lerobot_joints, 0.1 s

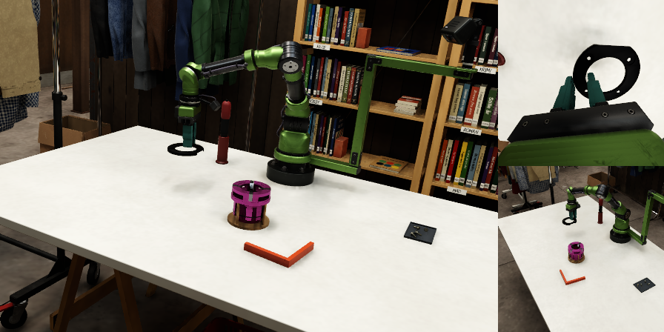R joints -16 41 -79 107 18 86 -29, 286 -250 142, -2 3 -100, 96 29 -1, 26. Camera 1676 620 633, -86 -40 -32, -45 89 9
{"j1.pos": -16.0, "j2.pos": 41.2, "j3.pos": -79.3, "j4.pos": 107.1, "j5.pos": 17.9, "j6.pos": 85.8, "j7.pos": -29.2, "grip.pos": 28}

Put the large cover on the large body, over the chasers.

{"j1.pos": -24.2, "j2.pos": 39.4, "j3.pos": -79.2, "j4.pos": 107.1, "j5.pos": 16.1, "j6.pos": 86.3, "j7.pos": -30.1, "grip.pos": 0}
